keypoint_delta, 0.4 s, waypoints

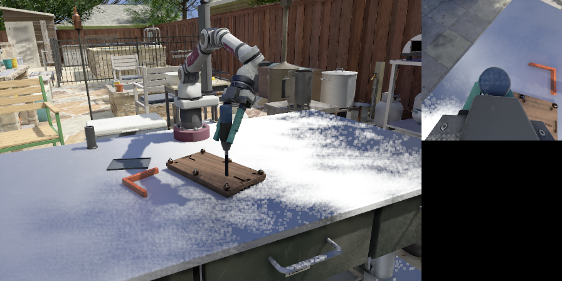R 27 260 814, -35 82 -45, -79 0 62, 34. Camera 444, -1 31 95, 100 3 0

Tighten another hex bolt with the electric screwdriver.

R497505497475501521528501479
